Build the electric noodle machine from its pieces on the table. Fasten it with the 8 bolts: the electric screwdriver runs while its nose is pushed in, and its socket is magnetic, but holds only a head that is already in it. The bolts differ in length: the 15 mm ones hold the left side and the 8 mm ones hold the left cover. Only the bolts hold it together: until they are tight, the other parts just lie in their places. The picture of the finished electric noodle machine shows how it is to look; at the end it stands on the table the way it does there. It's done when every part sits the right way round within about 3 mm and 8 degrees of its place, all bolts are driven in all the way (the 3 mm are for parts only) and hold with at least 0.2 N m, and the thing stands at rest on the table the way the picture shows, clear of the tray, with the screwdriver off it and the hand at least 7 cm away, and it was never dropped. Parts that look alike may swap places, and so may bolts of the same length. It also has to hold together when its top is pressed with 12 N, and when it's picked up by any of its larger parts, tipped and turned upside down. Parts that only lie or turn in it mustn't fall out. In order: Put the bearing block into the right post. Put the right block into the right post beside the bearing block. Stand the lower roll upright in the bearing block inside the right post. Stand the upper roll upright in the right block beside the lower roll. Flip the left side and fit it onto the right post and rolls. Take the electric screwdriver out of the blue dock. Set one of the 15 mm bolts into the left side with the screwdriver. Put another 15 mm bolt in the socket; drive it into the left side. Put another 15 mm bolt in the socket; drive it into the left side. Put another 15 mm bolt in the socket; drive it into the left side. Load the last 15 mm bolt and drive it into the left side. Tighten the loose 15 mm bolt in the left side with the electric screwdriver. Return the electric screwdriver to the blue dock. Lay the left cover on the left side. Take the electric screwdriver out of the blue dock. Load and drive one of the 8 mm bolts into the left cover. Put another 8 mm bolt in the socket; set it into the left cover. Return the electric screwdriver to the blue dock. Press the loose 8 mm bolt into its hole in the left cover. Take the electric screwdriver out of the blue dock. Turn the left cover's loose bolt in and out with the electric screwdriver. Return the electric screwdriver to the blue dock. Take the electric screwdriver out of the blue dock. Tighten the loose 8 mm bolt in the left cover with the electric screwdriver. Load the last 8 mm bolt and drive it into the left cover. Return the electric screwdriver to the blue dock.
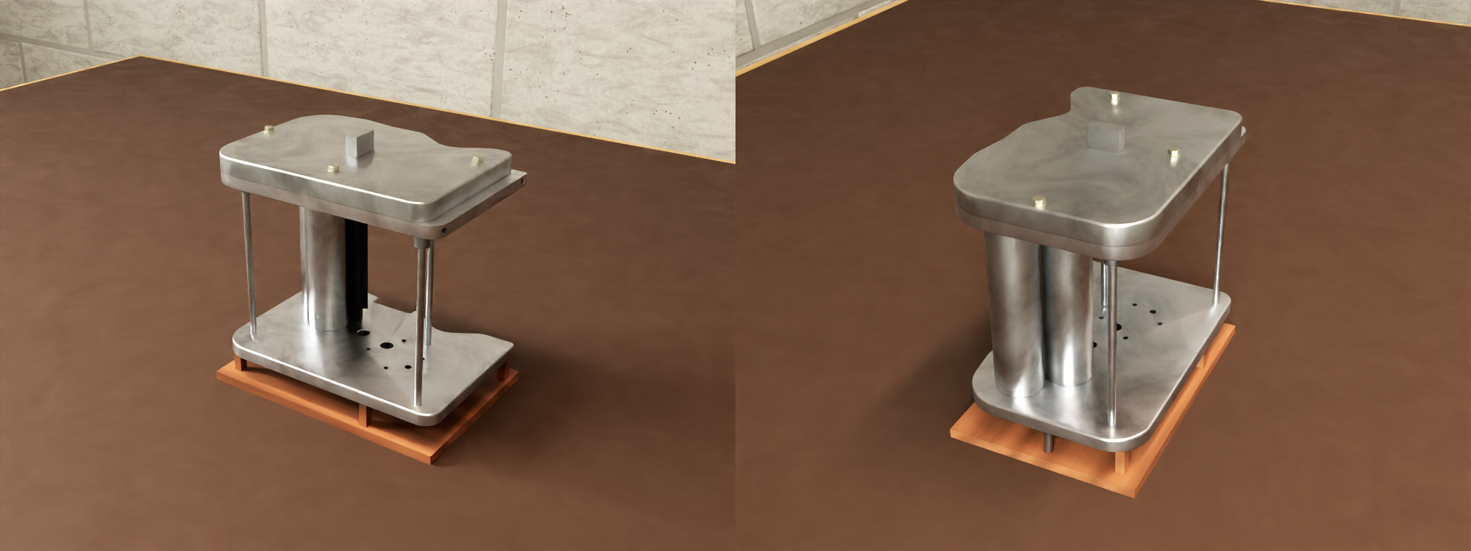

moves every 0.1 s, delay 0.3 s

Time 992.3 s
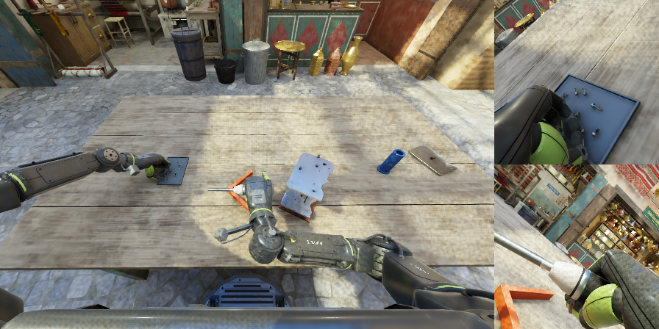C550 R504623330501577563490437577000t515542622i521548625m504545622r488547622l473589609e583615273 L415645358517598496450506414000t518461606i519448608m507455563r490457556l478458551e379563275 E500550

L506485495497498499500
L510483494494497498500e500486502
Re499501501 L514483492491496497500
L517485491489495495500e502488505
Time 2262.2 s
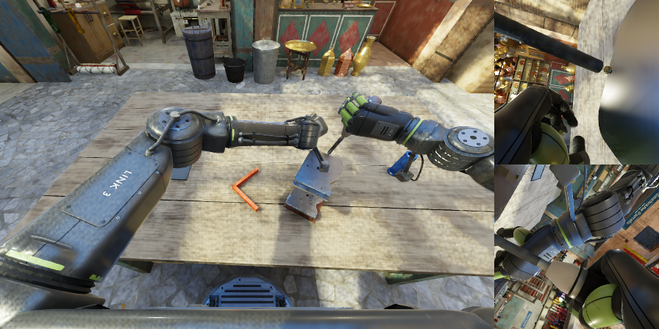C550 R564567349491509599400498491000t515542623i521549625m504545622r488547622l472549609e630557239 L551608370487579559413520455005t518467607i518439608m507456574r490460566l479461559e464556309 E500550

hold
R499499498
hold
hold
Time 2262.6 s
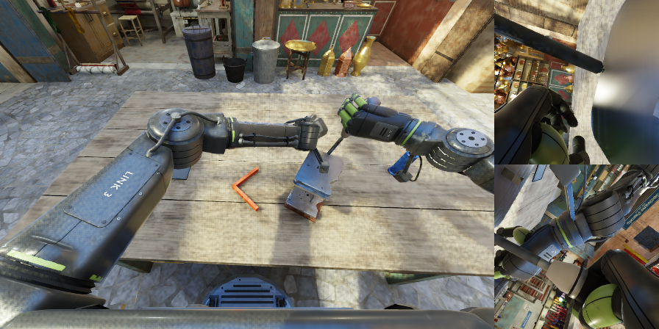C550 R565568349490509599400498490000t515542623i521549625m504545622r488547622l472549609e632557240 L552609370487580559413520454005t518467607i518439608m507456574r490460566l479461559e466557309 E500550

hold
hold
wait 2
Rl499500500
hold
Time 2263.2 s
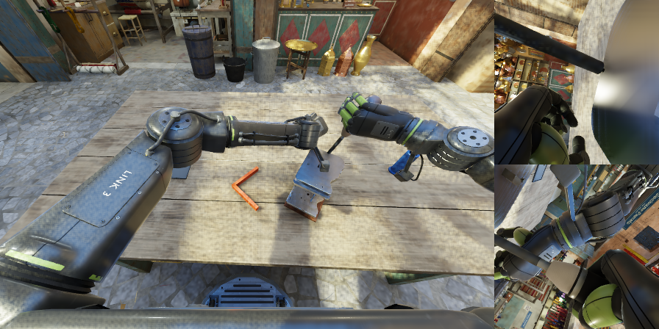C550 R565567350490509599400498490000t515542623i521549625m504545622r488547622l472549609e631556240 L552607370487579559413520454005t518467607i518439608m507456574r490460566l479461559e465555309 E500550

hold
Rl501499500
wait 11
Rl501499500
hold
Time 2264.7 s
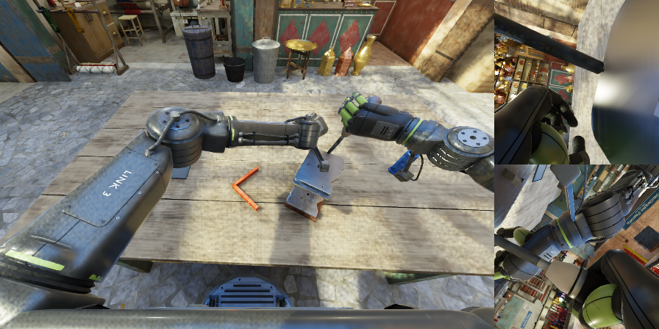C550 R565567350490509599400498490000t515542623i521549625m504545622r488547622l472549609e631556240 L552607370487579559413520454005t518467607i518439608m507456574r490460566l479461559e465555309 E500550

hold
hold
hold
hold
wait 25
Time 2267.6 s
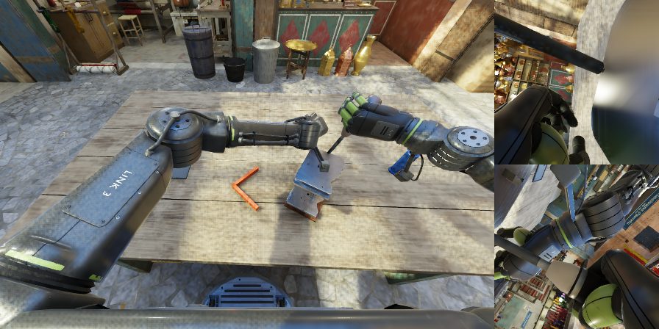C550 R565567350490509599400498490000t515542623i521549625m504545622r488547622l472548609e631556240 L552607370487579559413520454005t518467607i518439608m507456574r490460566l479461559e465555309 E500550

Rl502499499
hold
Rl501499500
Rl500501500
Rt508524489l499500500
Rl500499500
Rl500499500
Rl501499500
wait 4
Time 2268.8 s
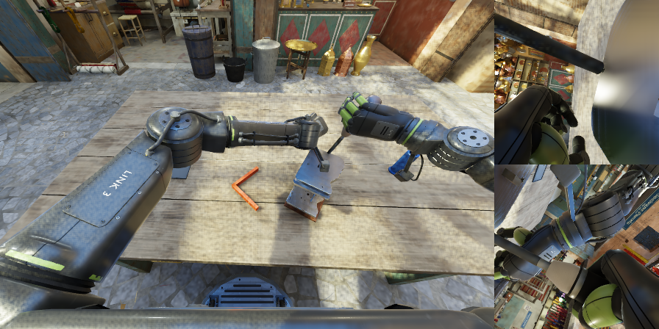C550 R565567350490509599400498490000t515542623i521549625m504545622r488547622l472548609e631556240 L552607370487579559413520454005t518467607i518439608m507456574r490460566l479461559e465555309 E500550

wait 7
Rl502499499
hold
hold
Rl500501500
Rl499501500
hold
hold
hold
hold
hold
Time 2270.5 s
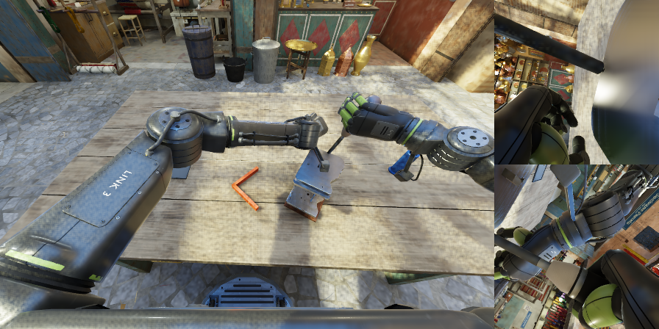C550 R565567350490509599400498490000t515542623i521549625m504545622r488547622l472549608e631557240 L552607370487579559413520454005t518467607i518439608m507456574r490460566l479461559e465555309 E500550

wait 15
R499498498
R499497498
hold
R499496498
R499495497
R498498499
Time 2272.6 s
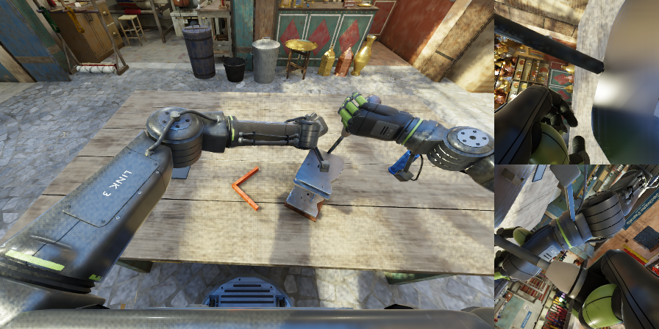C550 R564567350490509599400498490000t515542623i521549625m504545622r488547622l472549608e631557240 L552607370487579559413520454005t518467607i518439608m507456574r490460566l479461559e465555309 E500550

R499501498
hold
hold
hold
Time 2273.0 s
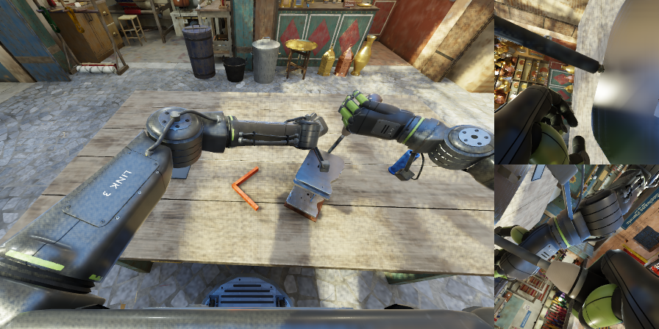C550 R564566350490508599400499490000t515542623i521549625m504545622r488547622l472549608e631556240 L552607370487579559413520454005t518467607i518439608m507456574r490460566l479461559e465555309 E500550

hold
hold
hold
hold
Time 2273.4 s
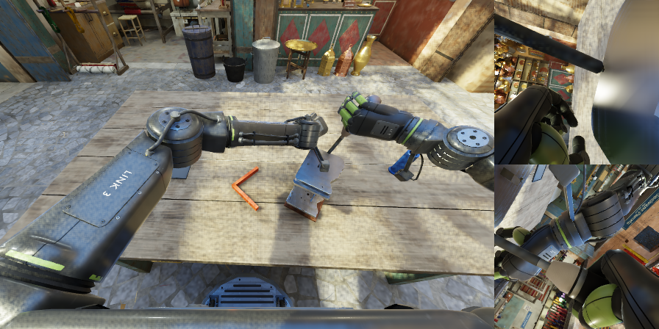C550 R564567350490509599400498490000t515542623i521549625m504545622r488547622l472549608e631557240 L552607370487579559413520454005t518467607i518439608m507456574r490460566l479461559e465555309 E500550

hold
hold
hold
hold
hold
hold
hold
hold
Rl501500500
hold
hold
hold
hold
hold
hold
hold
Rl499500500
hold
hold
Rl501500500
hold
hold
hold
hold
hold
hold
hold
hold
hold
hold
Rl499500500
hold
hold
Rl501500500
Rl501499500
hold
hold
hold
hold
hold
hold
hold
hold
hold
hold
hold
hold
hold
hold
hold
hold
hold
Rl501499500
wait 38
R499499498
R500500498
hold
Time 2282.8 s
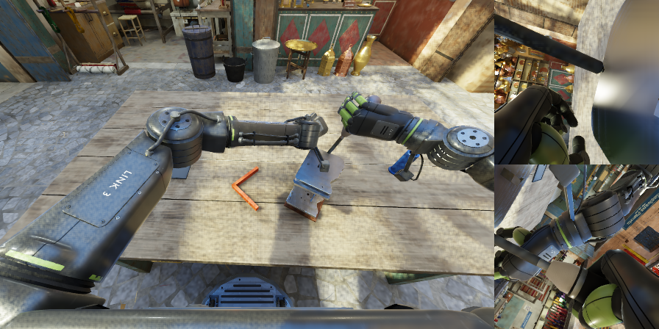C550 R564567350490509599400499490000t515542623i521549625m504545622r488547622l472549609e631556240 L552607370487579559413520454005t518467607i518439608m507456574r490460566l479461559e465555309 E500550

hold
R499499499
hold
hold
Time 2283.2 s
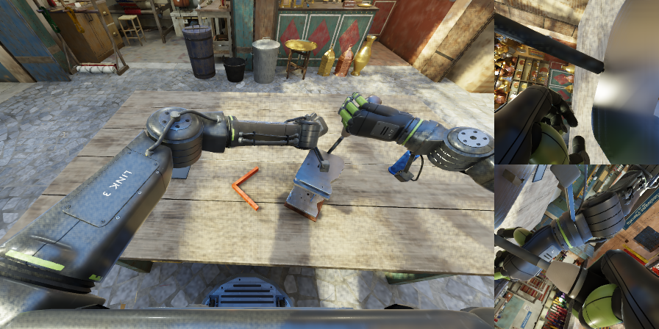C550 R565567350490509599400498490000t515542623i521549625m504545622r488547622l472549609e632556240 L552607370487579559413520454005t518467607i518439608m507456574r490460566l479461559e466556309 E500550

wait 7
R496499502497499499500
R494500507494500498500
R496500508494501498500
hold
hold
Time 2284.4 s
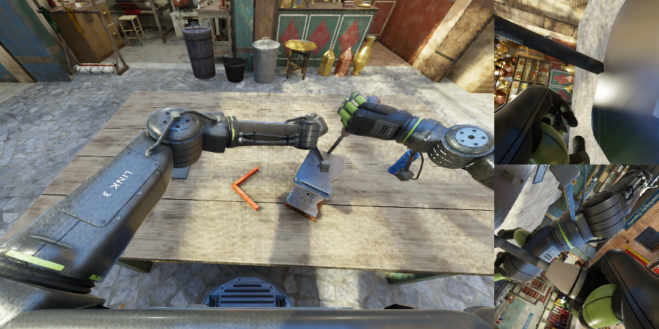C550 R564567351490511599401499490000t515542623i521549625m504545622r488547622l472549609e631557241 L552607370487579559413520454005t518467607i518439608m507456574r490460566l479461559e466556309 E500550

hold
hold
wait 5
R497500500
R495500504497500499500
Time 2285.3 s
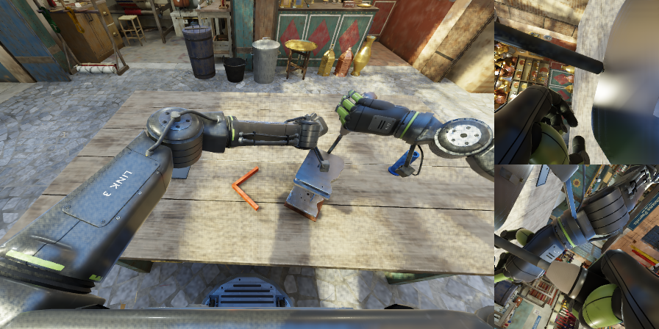C550 R564568352491516598400500491000t515542623i521549625m504545622r488547622l472549609e631557244 L552607370487579559413520454005t518467607i518439608m507456574r490460566l479461559e466556309 E500550

R494499509494500497500
R495499508494500498500
R496499504
R498499500
hold
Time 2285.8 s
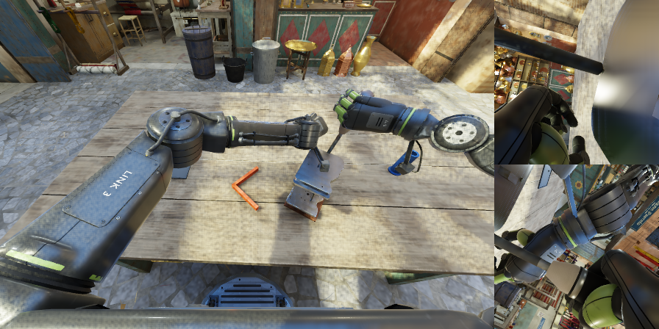C550 R563568354491520598400502491000t515542623i521549625m504545622r488547622l472549609e630557247 L552607370487579559413520454005t518467607i518439608m507456574r490460566l479461559e466556309 E500550

R498499499501500500500
hold
hold
hold
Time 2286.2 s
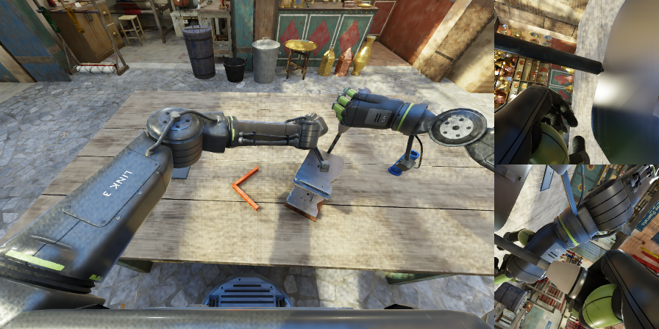C550 R563568355491523597400502490000t515542623i521549625m504545622r488547622l472549609e630558248 L552607370487579559413520454005t518467607i518439608m507456574r490460566l479461559e466556309 E500550

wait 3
R496499503498500499500
R494500508495500498500
R495500509495500498500
hold
hold
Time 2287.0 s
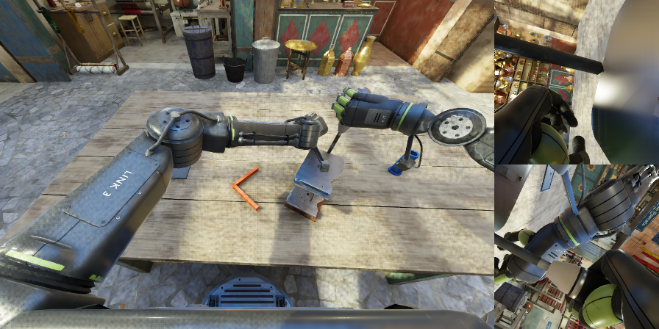C550 R562568356491524597400502490000t515542623i521549625m504545622r488547622l472549609e630558249 L552607370487579559413520454005t518467607i518439608m507456574r490460566l479461559e466556309 E500550

hold
hold
hold
hold
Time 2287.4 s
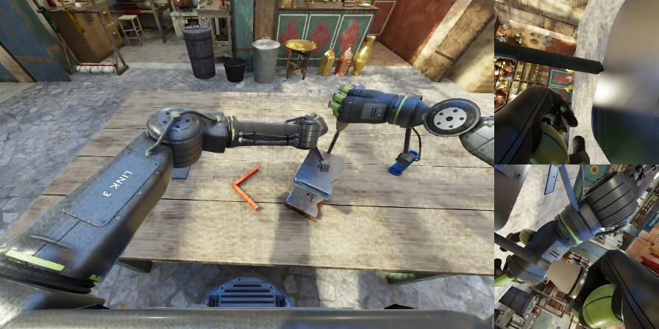C550 R562569358492529595401504490000t515542623i521549625m504545622r488547622l472549609e629558253 L552607370487579559413520454005t518467607i518439608m507456574r490460566l479461559e466556309 E500550

hold
hold
hold
hold
Rl501499499
hold
hold
hold
hold
hold
Rl500501500
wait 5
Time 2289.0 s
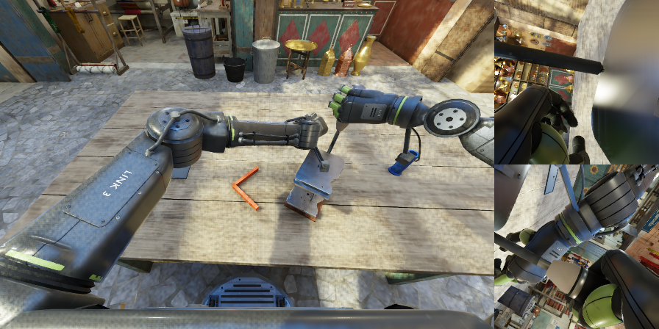C550 R562569358491529595401504490000t515542623i521549625m504545622r488547622l472550608e629558253 L552607370487579559413520454005t518467607i518439608m507456574r490460566l479461559e466556309 E500550

hold
hold
hold
hold
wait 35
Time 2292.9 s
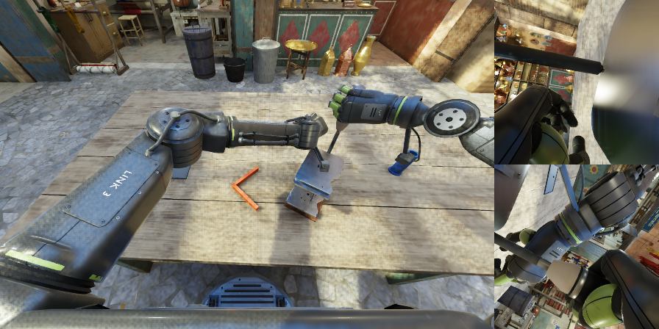C550 R562569358491529595401504490000t515542623i521549625m504545622r488547622l472550608e629558253 L552607370487579559413520454005t518467607i518439608m507456574r490460566l479461559e466556309 E500550

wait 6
Rt509524489
hold
hold
hold
hold
Rl500500501
hold
Rl501500500
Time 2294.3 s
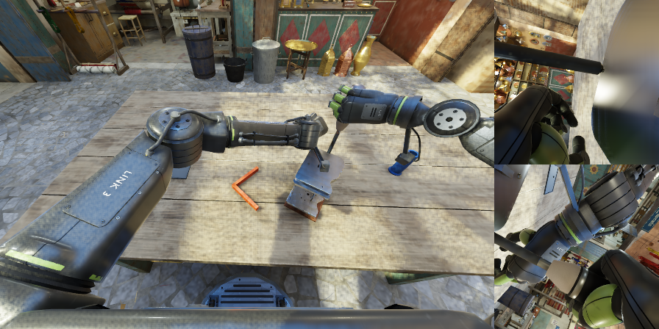C550 R562569358491529595401504490000t515542623i521549625m504545622r488547622l472551609e629558253 L552607370487579559413520454005t518467607i518439608m507456574r490460566l479461559e466556309 E500550

Rl502498499
hold
Rl500499500
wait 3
Rl501499500
hold
hold
Rt508524489
Rl501498499
hold
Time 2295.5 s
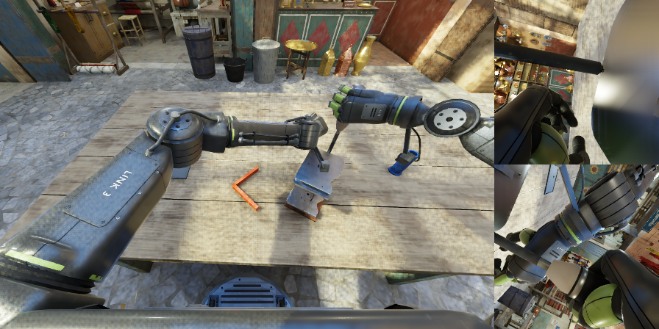C550 R562569358491529595401504490000t515542623i521549625m504545622r488547622l472550609e629558253 L552607370487579559413520454005t518467607i518439608m507456574r490460566l479461559e466556309 E500550

hold
Rl501500500
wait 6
Rl500499500
hold
hold
R499499495503498501500
R501499487507494502500
R502498486508494502500
R501499492
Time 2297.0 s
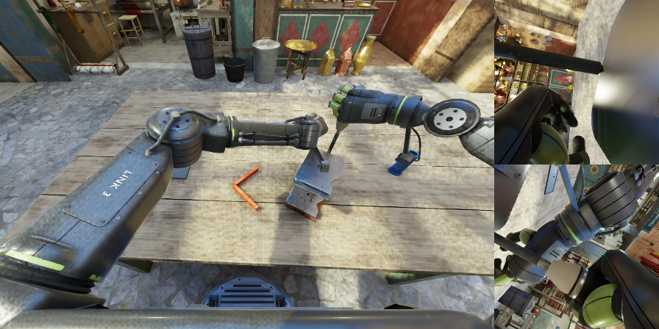C550 R562569358491529595401504490000t515542623i521549625m504545622r488547622l472550609e629558253 L552607370487579559413520454005t518467607i518439608m507456574r490460566l479461559e466556309 E500550

hold
hold
R498500499
hold
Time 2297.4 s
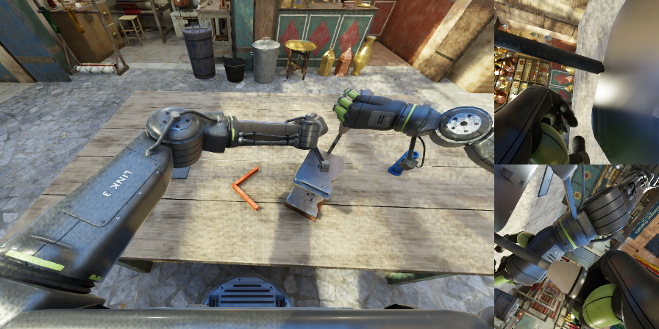C550 R562568354485521597401502484000t515542623i521549625m504545622r488547622l472549609e630558248 L552607370487579559413520454005t518467607i518439608m507456574r490460566l479461559e466556309 E500550

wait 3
Rl502499500
hold
hold
R499500495503495500500l501499499
R500499491507490501500
R500499492506491501500
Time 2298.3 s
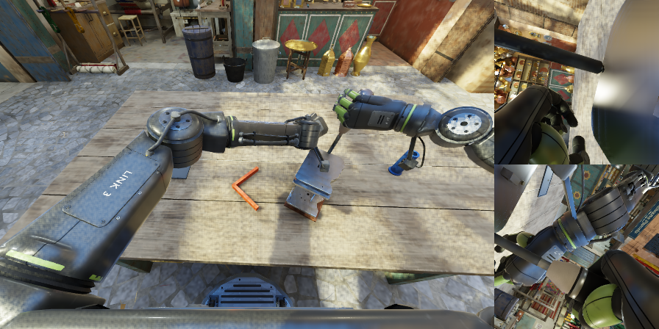C550 R562568354485521597401502484000t515542623i521549625m504545622r488547622l473549609e630558248 L552607370487579559413520454005t518467607i518439608m507456574r490460566l479461559e466556309 E500550

R500499496503496501500l500501500
hold
hold
hold
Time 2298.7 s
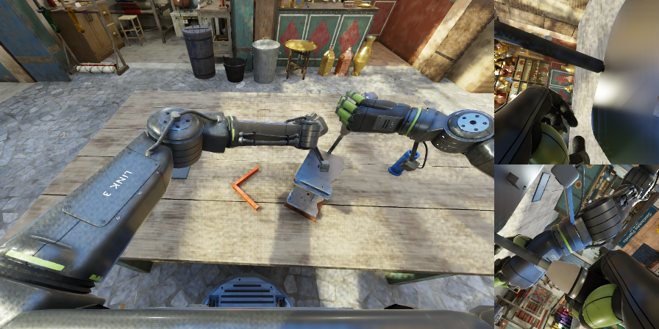C550 R562567351475514596403502474000t515542623i521549625m504545622r488547622l473548609e631559245 L552607370487579559413520454005t518467607i518439608m507456574r490460566l479461559e466556309 E500550

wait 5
R499500499501499499500
R498499496503494499500
R497499492505487499500
R497499492505488499500e498511502
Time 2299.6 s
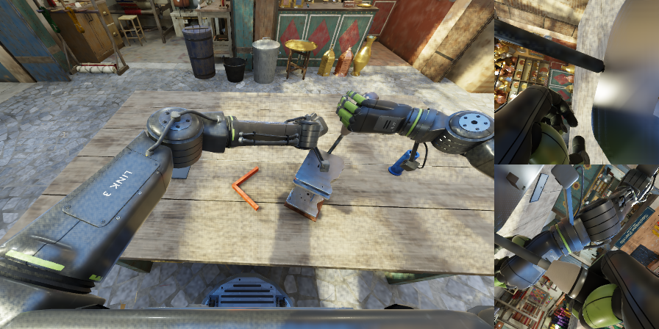C550 R562567351475514596403502474000t515542623i521549625m504545622r488547622l472549609e631559245 L552607370487579559413520454005t518467607i518439608m507456574r490460566l479461559e466556309 E500550

R498499496
hold
hold
R499499499
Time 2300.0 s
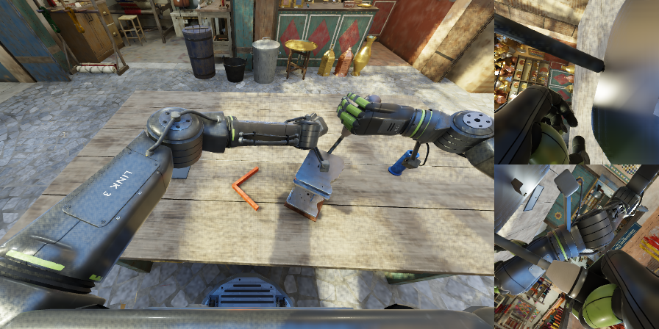C550 R561567349462508592408504461000t515542623i521549625m504545622r488547622l472549609e630563246 L552607370487579559413520454005t518467607i518439608m507456574r490460566l479461559e466555309 E500550

hold
hold
hold
hold
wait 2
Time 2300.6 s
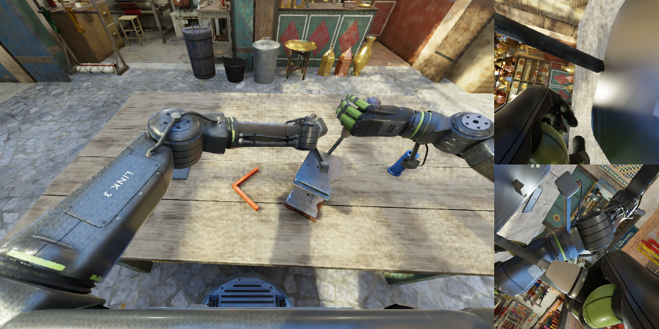C550 R561568349462509592408504461000t515542623i521549625m504545622r488547622l472549609e630563246 L552608370487579559413520454005t518467607i518439608m507456574r490460566l479461559e466556309 E500550

R497499498501494499500
R496499497502487497500
R496500498501488497500e495515514
hold
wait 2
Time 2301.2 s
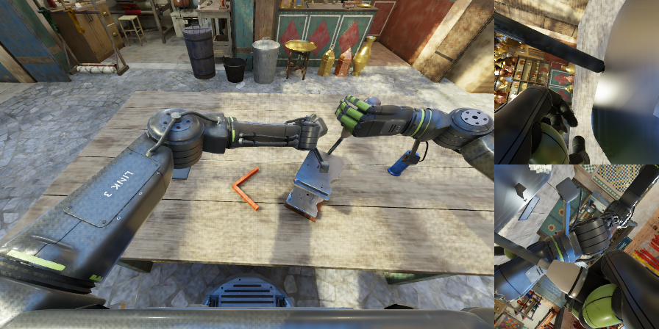C550 R560568348452508587413507451000t515542623i521549625m504545622r488547622l472549609e629566249 L552608370487579559413520454005t518467607i518439608m507456574r490460566l479461559e466556309 E500550

hold
hold
hold
hold
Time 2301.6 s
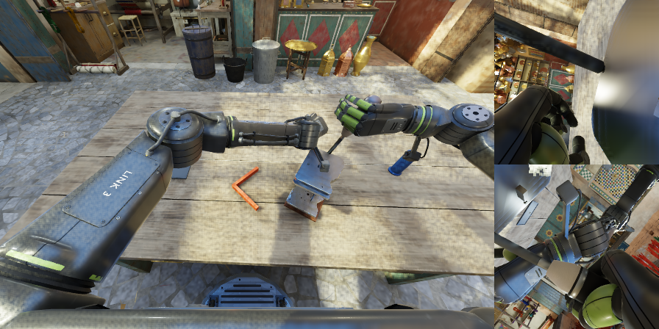C550 R560567348450509586414507449000t515542623i521549625m504545622r488547622l472549609e629567250 L552607370487579559413520454005t518467607i518439608m507456574r490460566l479461559e466556309 E500550

hold
hold
R499499499500499500500
R497499498501493499500
R496499497502487497500e492516517
R496499498501489497500l499500500
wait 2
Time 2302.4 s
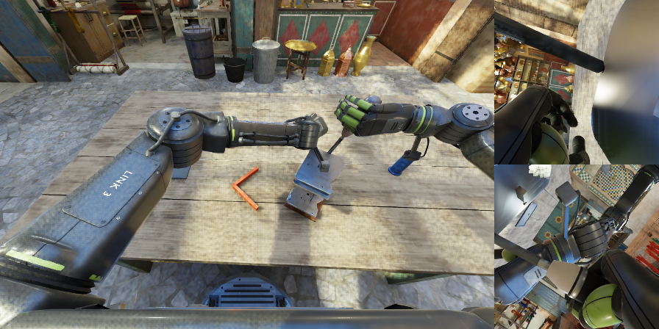C550 R559567348446509584416508446000t515542623i521549625m504545622r488547622l472549609e628568252 L552608370487579559413520454005t518467607i518439608m507456574r490460566l479461559e466556309 E500550

Rl501500500
Rl502499500
hold
hold
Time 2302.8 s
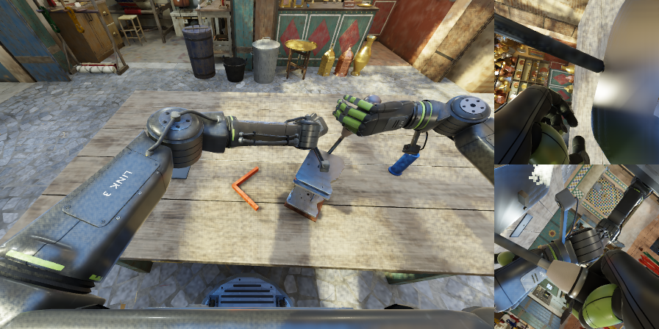C550 R558567347439509578422510438000t515542623i521549625m504545622r488547622l471550609e626571255 L552608370487579559413520454005t518467607i518439608m507456574r490460566l479461559e466556309 E500550

hold
Rl499500500
hold
hold
Rl501499500
Rl502499500
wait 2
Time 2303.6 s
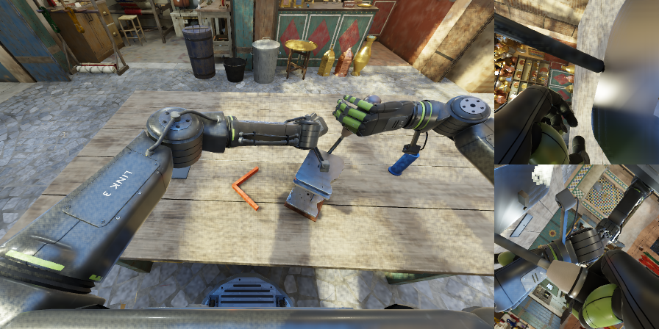C550 R558567347439509579422510438000t515542623i521549625m504545622r488547622l471549609e626571255 L552607370487579559413520454005t518467607i518439608m507456574r490460566l479461559e466556309 E500550

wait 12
Rl500499500
hold
hold
Rl501499499
Rl502499499
hold
Rl501500500
hold
hold
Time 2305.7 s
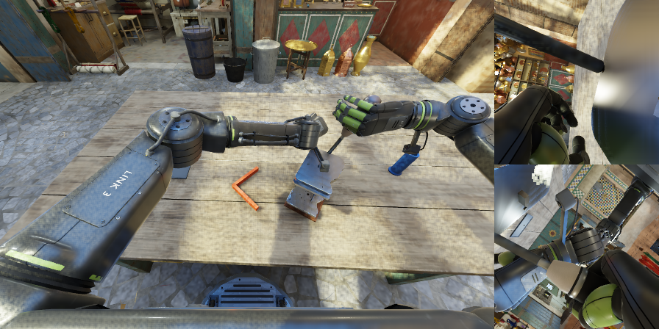C550 R558567347439509579422510438000t515542623i521549625m504545622r488547622l472548609e626571255 L552607370487579559413520454005t518467607i518439608m507456574r490460566l479461559e466556309 E500550

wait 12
Rl500499500
hold
hold
hold
hold
hold
hold
hold
Rl502499500
hold
hold
hold
hold
hold
hold
hold
hold
hold
hold
hold
Rl501499499
hold
hold
hold
hold
hold
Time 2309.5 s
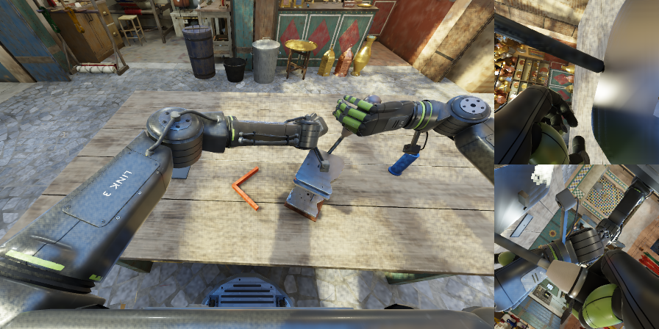C550 R558567347439509579422510438000t515542623i521549625m504545622r488547622l473548609e626571255 L552607370487579559413520454005t518467607i518439608m507456574r490460566l479461559e466556309 E500550

hold
hold
hold
hold
hold
hold
hold
hold
hold
Rl500501500
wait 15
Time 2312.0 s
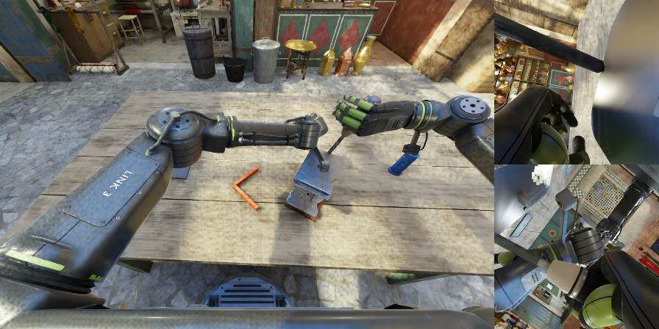C550 R558567347439509579422510438000t515542623i521549625m504545622r488547622l472549609e626571255 L552607370487579559413520454005t518467607i518439608m507456574r490460566l479461559e466556309 E500550

R499499498501497499500
R498498497501493499500e494510510
R497497497501492498500
hold
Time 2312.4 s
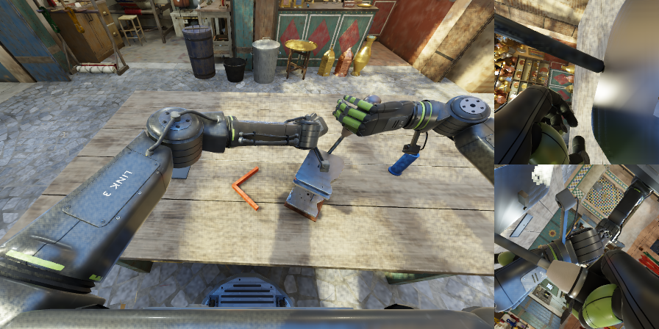C550 R558567347439509579422510438000t515542623i521549625m504545622r488547622l472549609e626571255 L552607370487579559413520454005t518467607i518439608m507456574r490460566l479461559e466556309 E500550

R498498498500498499500
hold
hold
hold
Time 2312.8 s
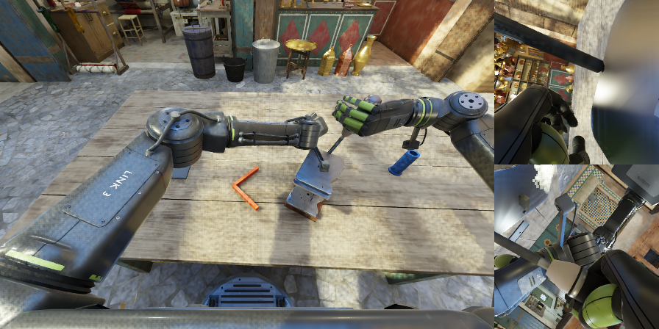C550 R558567346433509573428512432000t516542623i521549625m504545622r488547622l472549609e624574259 L552608370487580559413520454005t518467607i518439608m507456574r490460566l479461559e466555309 E500550

hold
R499498499
hold
R499498499500500499500
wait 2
R498497498501496498500e495507507
R498496497501492497500
R498496498500493498500e492508513
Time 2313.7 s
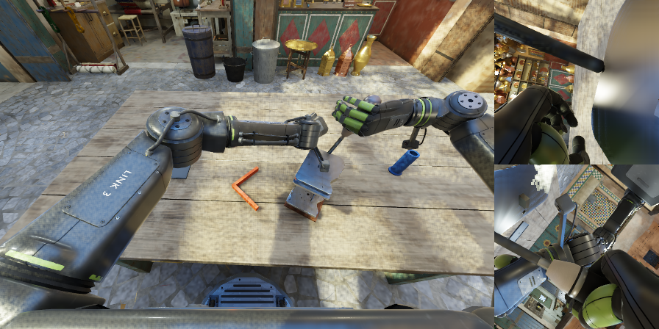C550 R558567346432509573428512431000t516542623i521549625m504545622r488547622l472549609e624574259 L552607370487579559413520454005t518467607i518439608m507456574r490460566l479461559e466555309 E500550

hold
R498498498
hold
R499498498
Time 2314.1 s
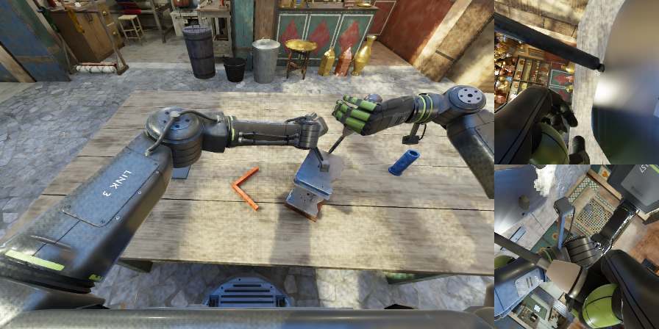C550 R557566345427510567434514426000t516542623i521549625m504545622r488547622l472549609e622577263 L552607370487579559413520454005t518467607i518439608m507456574r490460566l479461559e466555309 E500550

hold
hold
Rl501500500
hold
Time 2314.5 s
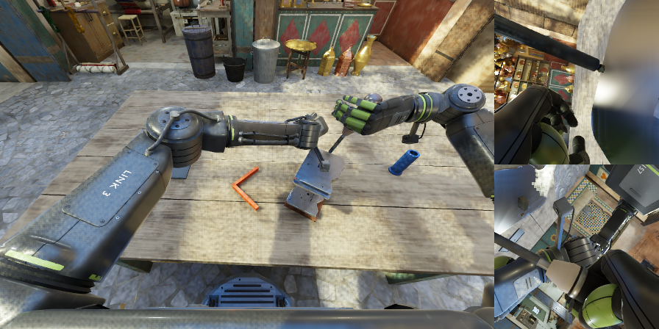C550 R557566345426510567434514426000t516542623i521549625m504545622r488547622l472549609e622577263 L552607370487579559413520454005t518467607i518439608m507456574r490460566l479461559e465555309 E500550

hold
hold
R499498498500499499500
R499497498500498499500e496504504
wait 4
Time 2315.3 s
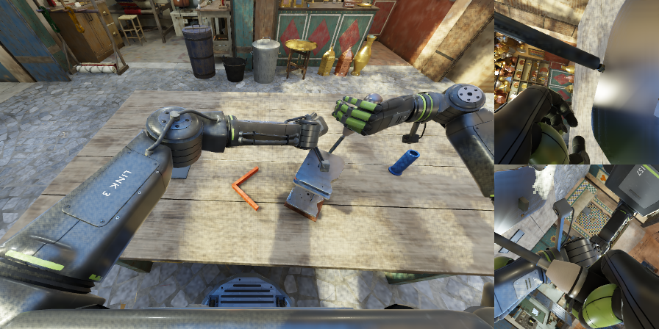C550 R557566345426510566435515425000t516542623i521549625m504545622r488547622l473549609e621577264 L552607370487579559413520454005t518467607i518439608m507456574r490460566l479461559e465555309 E500550

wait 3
Rl499500500
hold
hold
Rl501499500
hold
R499497498e498504502
hold
hold
